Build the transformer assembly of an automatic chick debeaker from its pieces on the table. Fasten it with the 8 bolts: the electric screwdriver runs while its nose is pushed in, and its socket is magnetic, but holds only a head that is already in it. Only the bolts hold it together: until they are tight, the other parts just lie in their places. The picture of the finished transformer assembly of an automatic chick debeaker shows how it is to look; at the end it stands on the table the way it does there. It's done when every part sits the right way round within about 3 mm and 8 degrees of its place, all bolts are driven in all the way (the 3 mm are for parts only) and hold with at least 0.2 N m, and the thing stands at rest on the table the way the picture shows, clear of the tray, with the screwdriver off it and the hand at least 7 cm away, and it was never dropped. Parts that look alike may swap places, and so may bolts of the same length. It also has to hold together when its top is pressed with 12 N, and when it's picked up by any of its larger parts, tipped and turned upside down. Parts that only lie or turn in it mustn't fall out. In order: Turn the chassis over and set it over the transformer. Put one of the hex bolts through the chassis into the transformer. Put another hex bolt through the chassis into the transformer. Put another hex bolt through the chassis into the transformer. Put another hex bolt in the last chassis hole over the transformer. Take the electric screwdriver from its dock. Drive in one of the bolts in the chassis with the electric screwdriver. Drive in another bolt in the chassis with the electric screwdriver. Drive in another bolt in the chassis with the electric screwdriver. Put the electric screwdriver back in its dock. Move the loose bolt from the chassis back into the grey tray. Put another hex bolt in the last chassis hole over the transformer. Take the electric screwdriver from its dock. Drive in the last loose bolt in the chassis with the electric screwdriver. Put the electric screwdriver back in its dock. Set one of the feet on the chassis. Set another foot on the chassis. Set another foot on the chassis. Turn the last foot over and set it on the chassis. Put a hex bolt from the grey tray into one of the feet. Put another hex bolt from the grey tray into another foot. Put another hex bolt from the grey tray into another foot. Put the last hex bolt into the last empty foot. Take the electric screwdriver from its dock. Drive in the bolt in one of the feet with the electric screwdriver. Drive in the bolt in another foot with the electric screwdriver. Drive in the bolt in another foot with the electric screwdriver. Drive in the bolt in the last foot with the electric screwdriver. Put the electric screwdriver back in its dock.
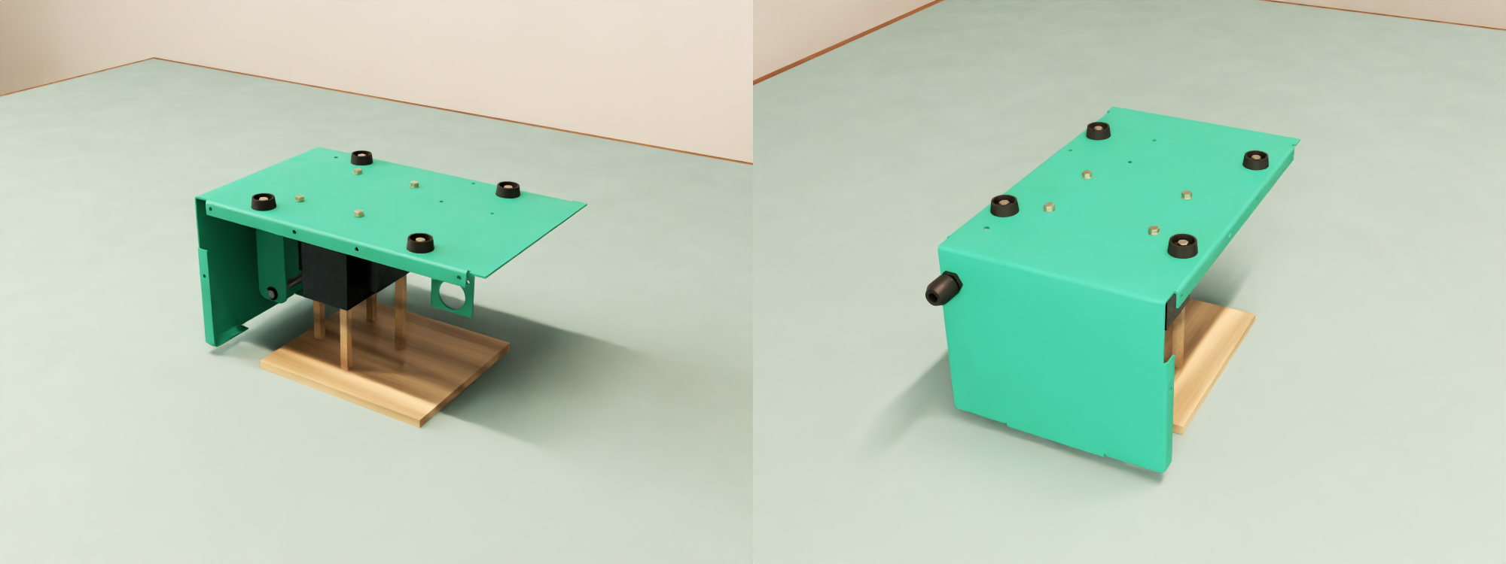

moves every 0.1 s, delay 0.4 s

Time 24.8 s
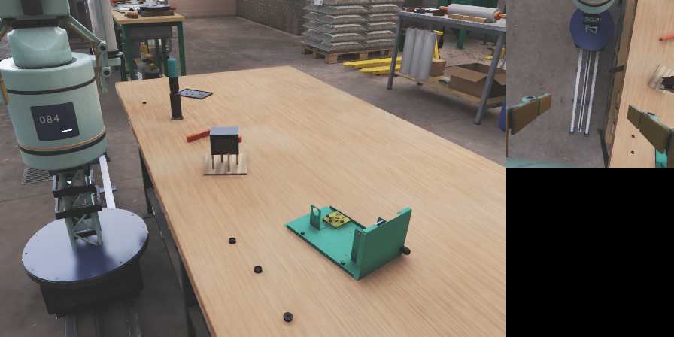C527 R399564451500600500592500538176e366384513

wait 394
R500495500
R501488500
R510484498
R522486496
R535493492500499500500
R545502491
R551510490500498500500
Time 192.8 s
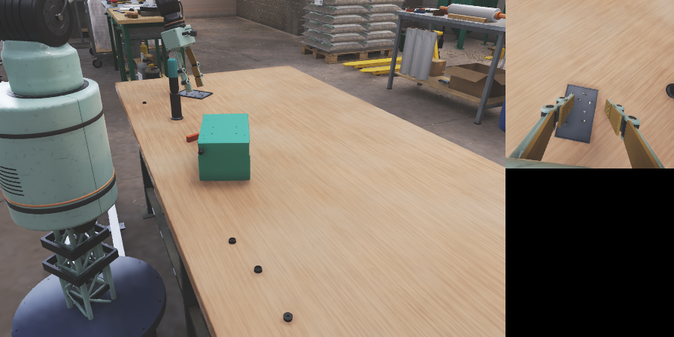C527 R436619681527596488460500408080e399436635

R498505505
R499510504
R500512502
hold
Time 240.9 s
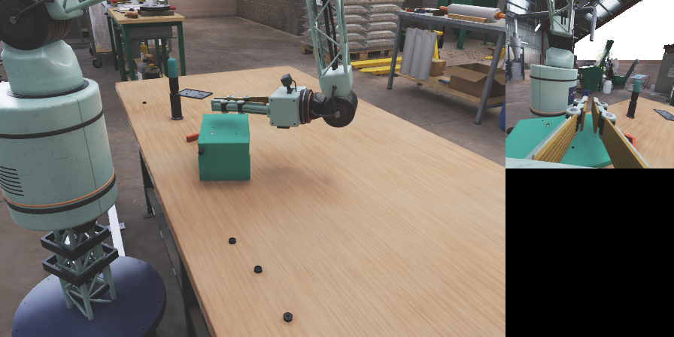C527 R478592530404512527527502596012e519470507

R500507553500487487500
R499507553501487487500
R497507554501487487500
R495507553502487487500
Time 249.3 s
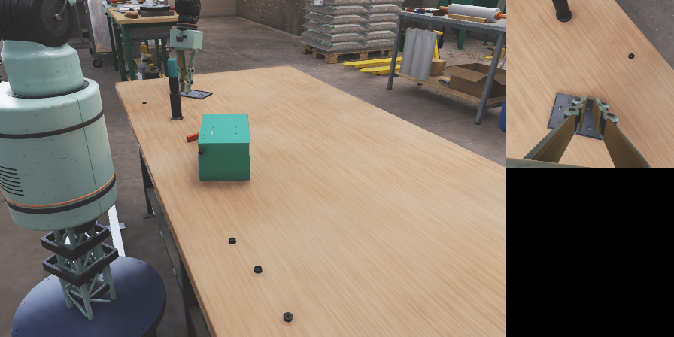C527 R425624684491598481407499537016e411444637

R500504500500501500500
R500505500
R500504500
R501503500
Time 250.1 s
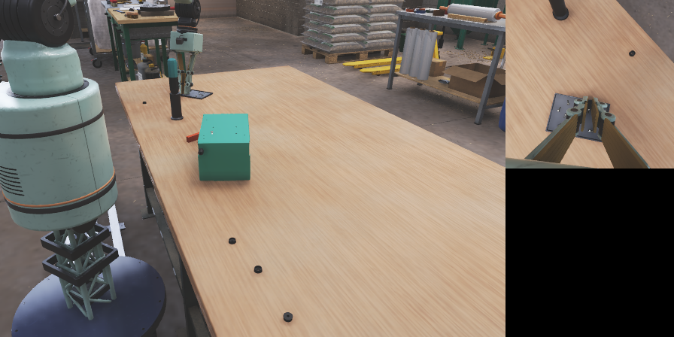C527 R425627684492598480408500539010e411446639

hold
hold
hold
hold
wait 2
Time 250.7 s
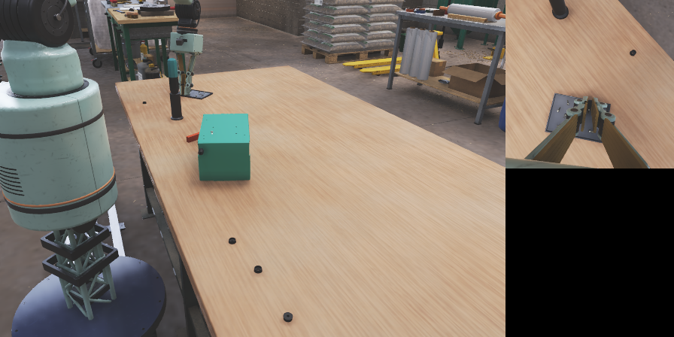C527 R425628684492598480408500539010e412447639

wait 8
R500500500500500500497
hold
hold
hold
hold
hold
hold
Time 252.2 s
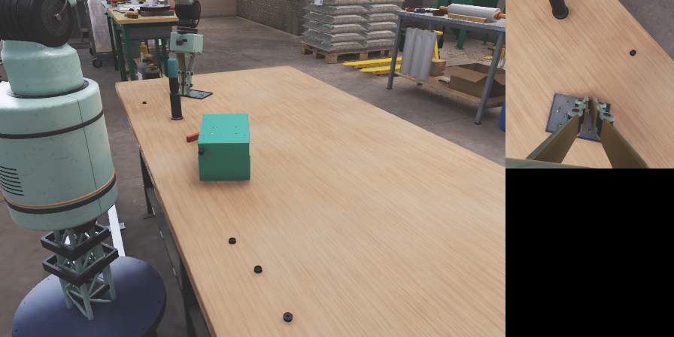C527 R425628684492598480408500539006e412447639

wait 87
R500497500
R501491499
R503483495499500500500
R508478487497500501500
R515476478493500503500
R522478469488500506500
R526482464484500507500
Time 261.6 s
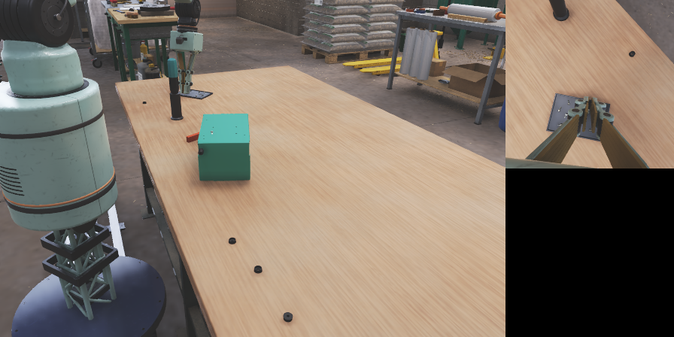C527 R426625684492598480408500539006e412446638

R527487461481500508500
R528488459480500508500
R528490459480500508500
R527492459480500508500
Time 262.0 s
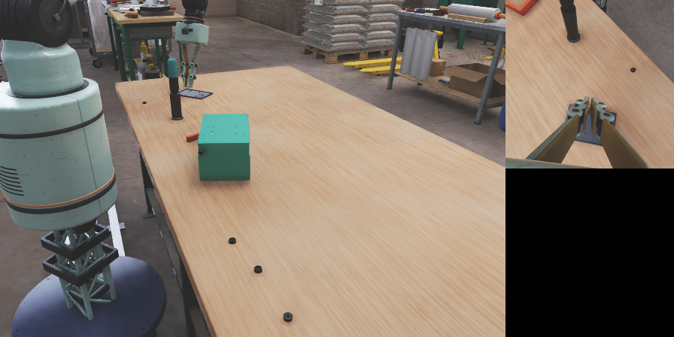C527 R432616674487595471408500539006e416441634

R528493459479500508500
R528493458479500508500
R527492458479500508500
R526492458480499508500
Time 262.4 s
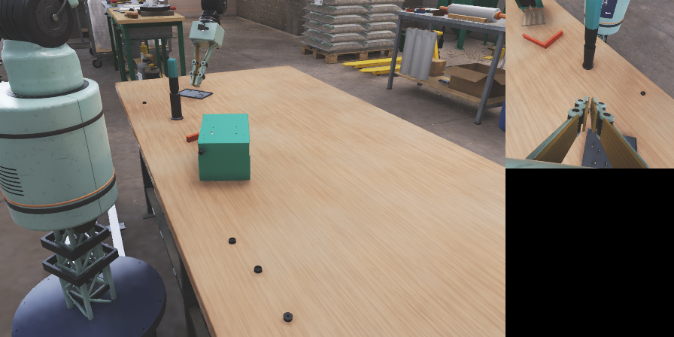C527 R443610658477583449408499540006e428448633

R525492457479499507500
R523492456479499507500
R521492456479498508500
R519492455480497508500
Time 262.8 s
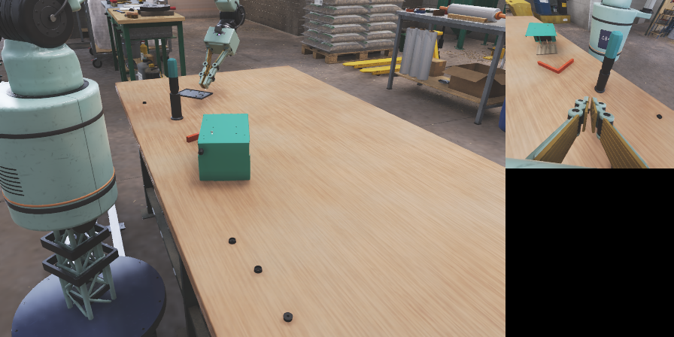C527 R455607641468564430409499541006e441461634

R517492455480496508500
R516491454480494507500
R515492455480493507500
R513491454481492506500
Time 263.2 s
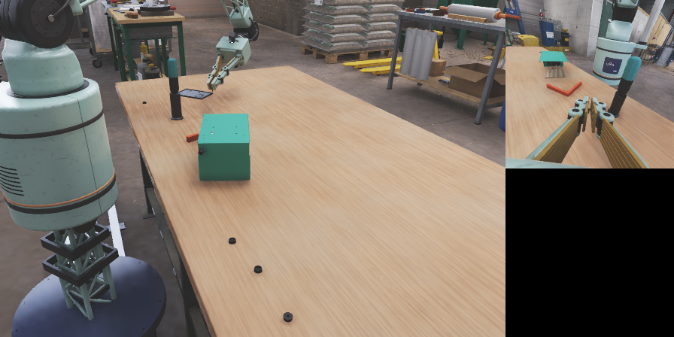C527 R464603623463541417409499540006e453474633

R511491451484492505500
R509491448489491503500
R508491447494491501500
R505490447498491500500
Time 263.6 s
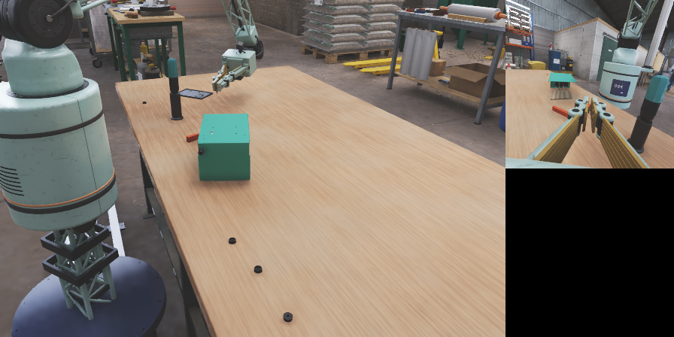C527 R471599602466513407406500534006e462488631

R503490447500491500500
R501490447501491500500
R499491447501492500500
R497491446501492500500
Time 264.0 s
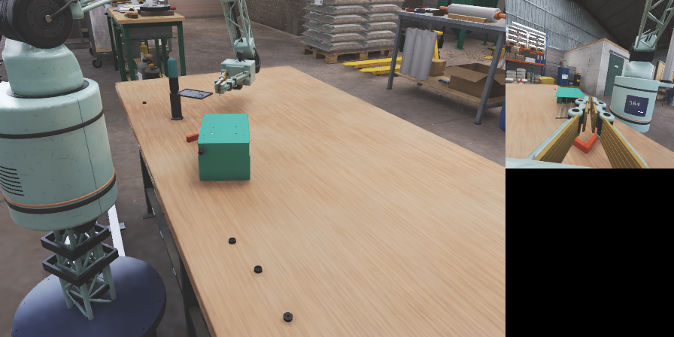C527 R474595580476502403403500524006e466485627

R497492447501492500500
R497492447501492500500
R497493446501493500500
R497495447501493501500
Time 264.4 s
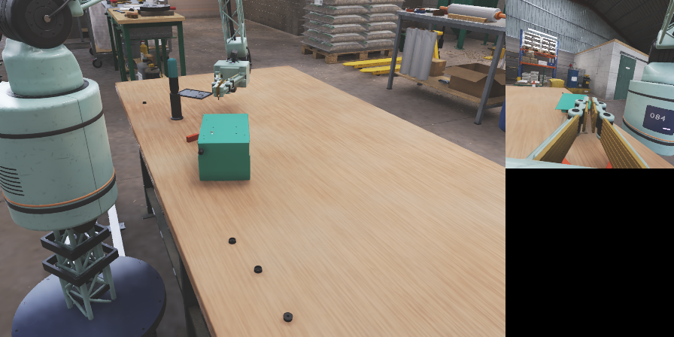C527 R474592561486502401401500514006e467477623

R497499448501493501500
R496504453501494500500
R497511463
R498516476
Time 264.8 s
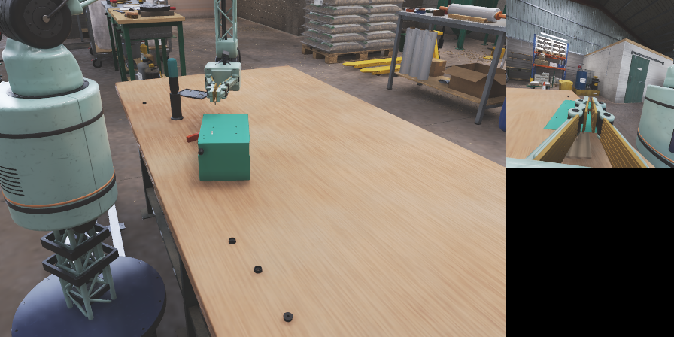C527 R473589538496501400400500504006e470470618

R499517488
R499514496
hold
R500502500
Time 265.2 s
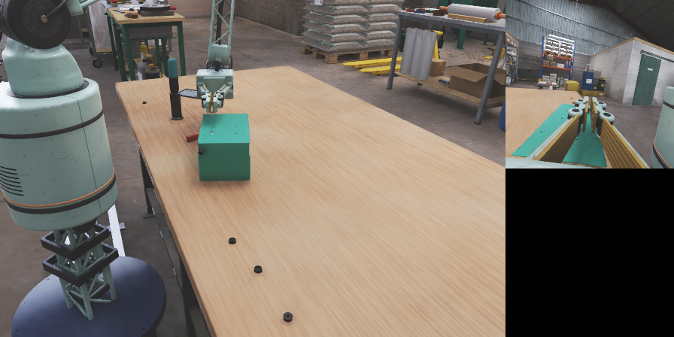C527 R472592520503502400400500497006e477473612

hold
R500500500500499500500
hold
hold
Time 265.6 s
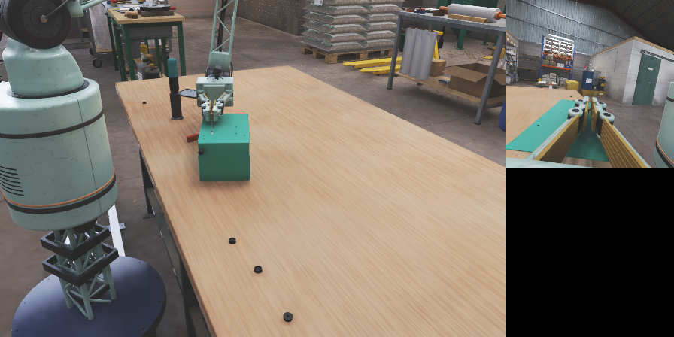C527 R472596519503502400400500497006e479477612

hold
hold
hold
hold
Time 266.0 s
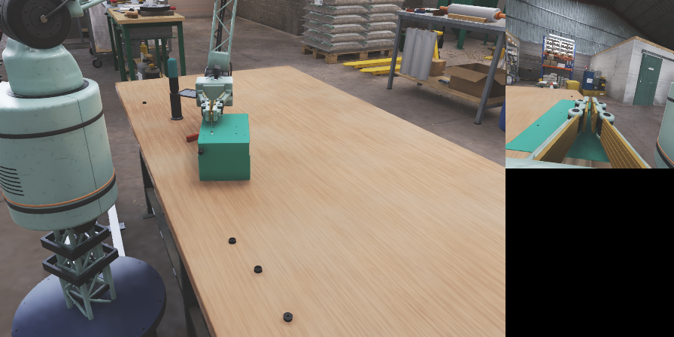C527 R472596519504502400400500496006e478477613

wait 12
R501501500
R502503499
R503504499501500500500
R502503499
R500502500
hold
hold
hold
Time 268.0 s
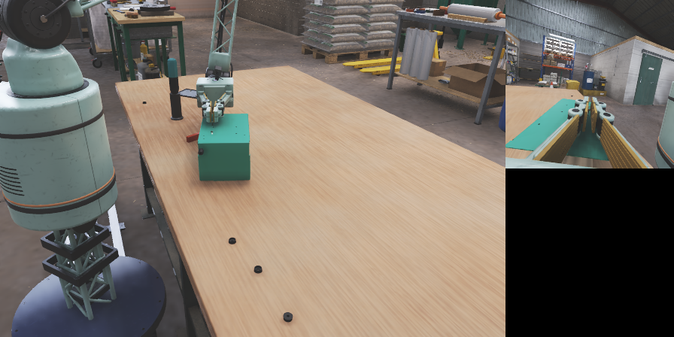C527 R473597518504502400400500496006e479478612

hold
hold
hold
hold
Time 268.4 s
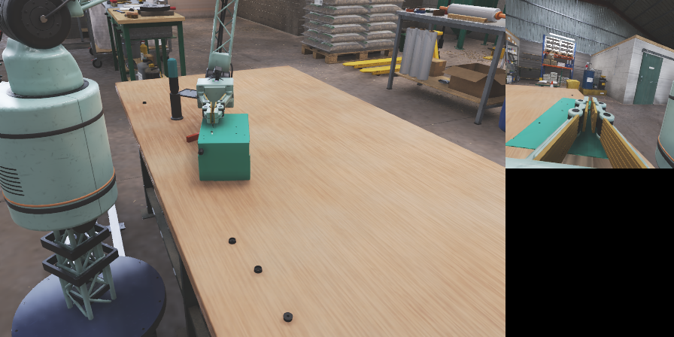C527 R473597518504503400400500496006e479478612

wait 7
R500501500
R500502500
R500503500
R500503500
R500502500
R500502500
hold
R500502500
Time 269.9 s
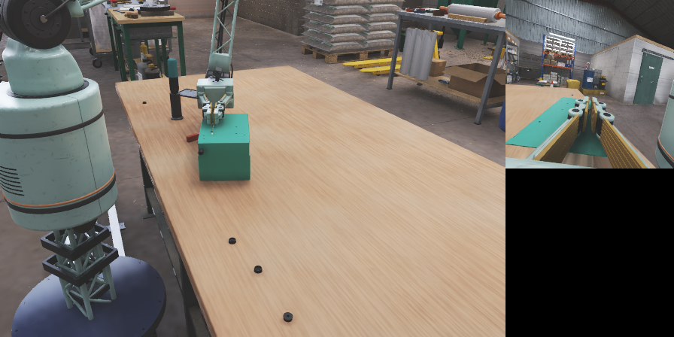C527 R473598518504503400400500496006e479479613

hold
R500501500
R500501500
R500502500
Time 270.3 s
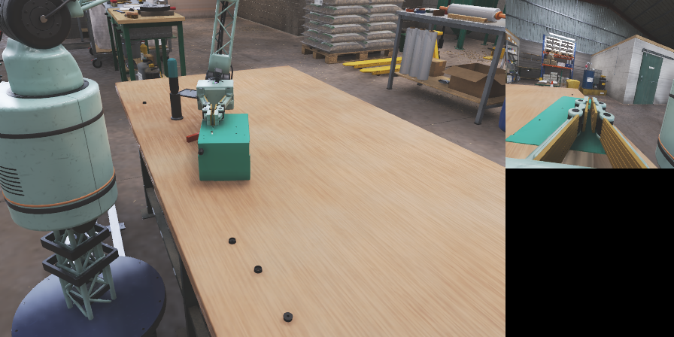C527 R473599518504502400400500496006e480479613

R500500500
hold
hold
hold
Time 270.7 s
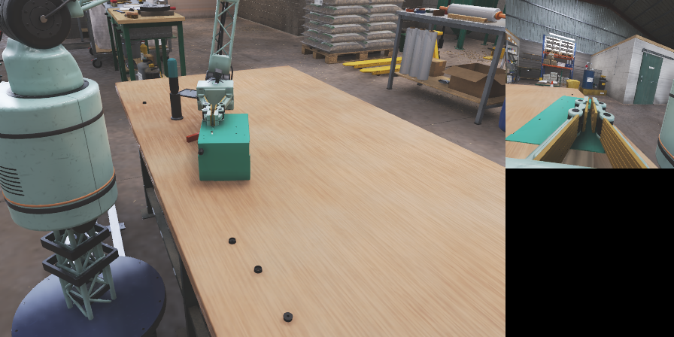C527 R473599518504502400400500496006e480480613

hold
hold
hold
hold
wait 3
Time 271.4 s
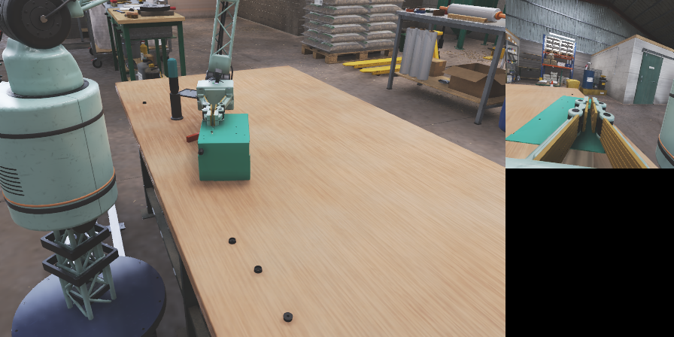C527 R473599518504503400400500496006e480480613

hold
hold
hold
hold
hold
R500500500500500500503
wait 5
R500500500500500500504
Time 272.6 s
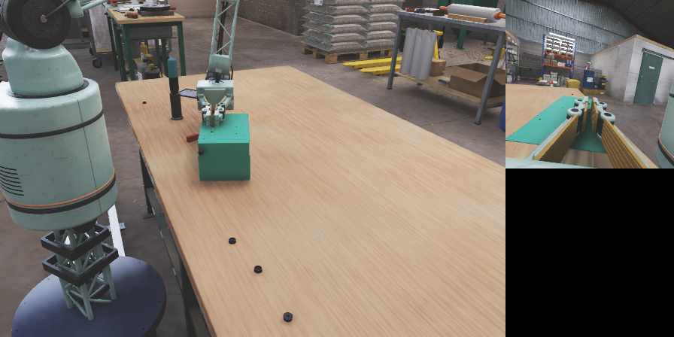C527 R473599518504503400400500496008e480480613

hold
hold
hold
hold
hold
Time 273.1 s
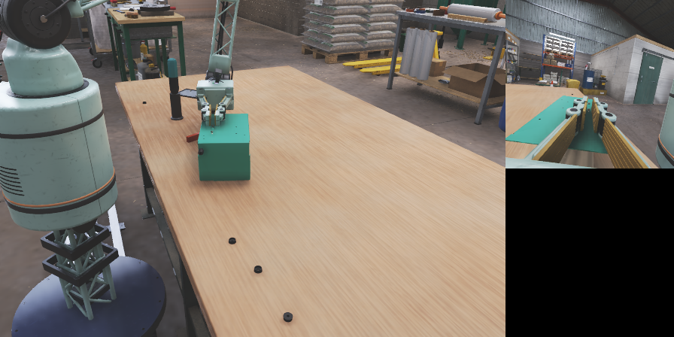C527 R473599518504503400400500496012e480480613

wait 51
R500495500
R500488501
R504483508
R508481518501500500500
R514484531502500500500
R519490541504500500500
R523497548506500500500
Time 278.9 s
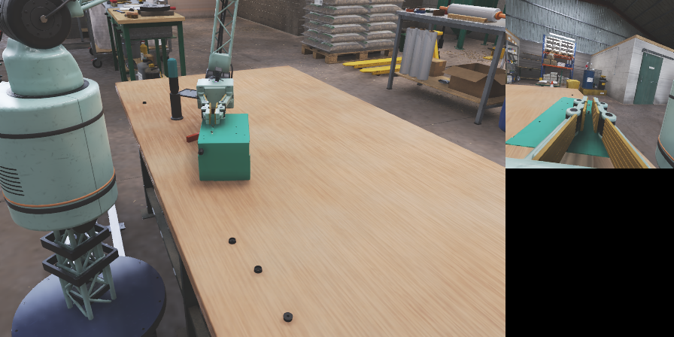C527 R473596519504503400400500496012e478475612

R523501549508499500500
R523504549510499500500
R523506550511498501504
R524507550511498501500
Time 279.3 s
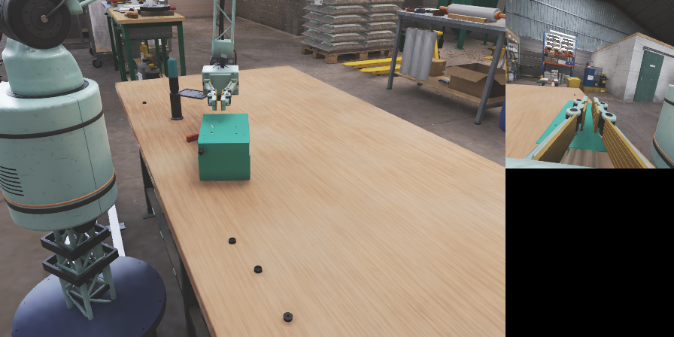C527 R478591530504507400400500496012e473467613

R523507549512498500500
R523508550512499500496
R522508550512499500500
R521509551512498500500
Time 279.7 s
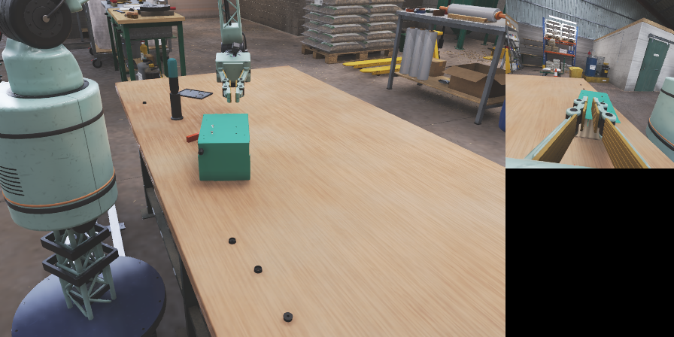C527 R488592553504522403400499496013e465458615

R518508552513498500500
R514508553513498500500
R510509554513498501500
R505509554512498501500
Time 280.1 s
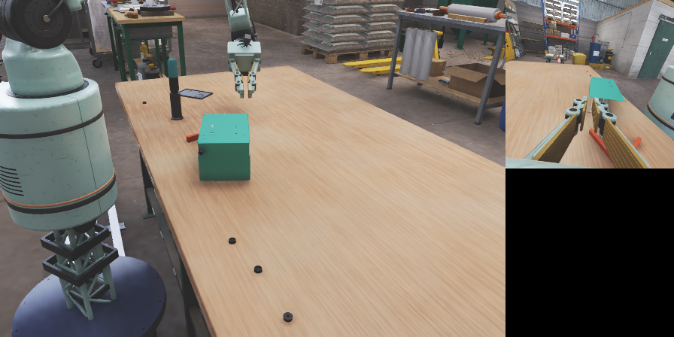C527 R497594571504536407400500496013e463455615

R502509555513499500505
R497510555513499500500
R491509554513499501503
R486509553513499501500
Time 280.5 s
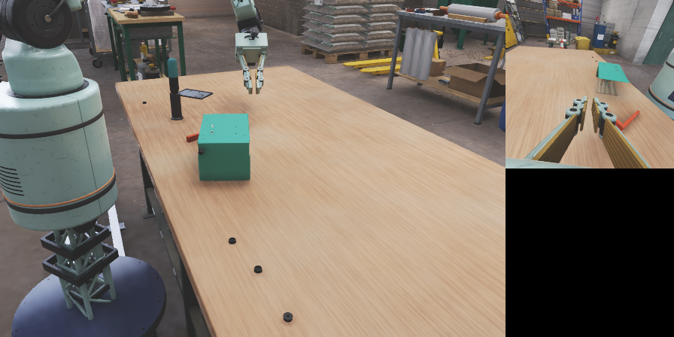C527 R503598596505552415400499494013e458454619

R482509552513499501500
R478510550514499501500
R473510549514499501500
R469508546514500501500
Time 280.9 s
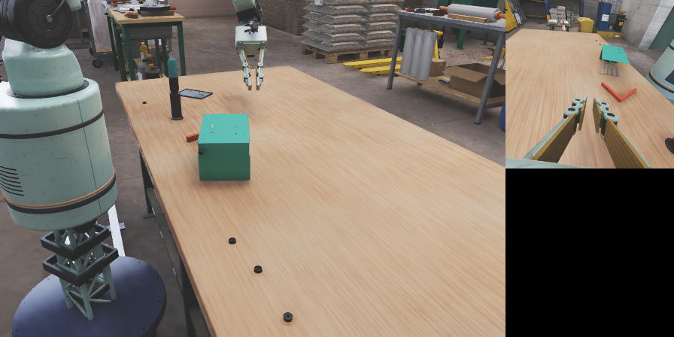C527 R501601619505565424400499492016e451454623

R466508545514500501500
R464508542514500502504
R462508541513500502500
R461508539513500502500
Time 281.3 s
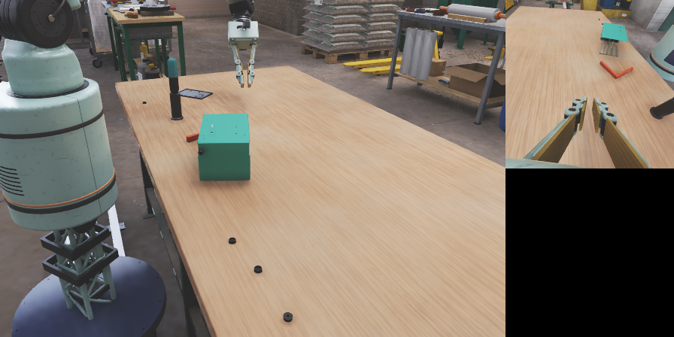C527 R491604639506577436400500491016e443451627

R460507539514500503500
R460507539514500503500
R460508539514500503497
R459509539513500503500
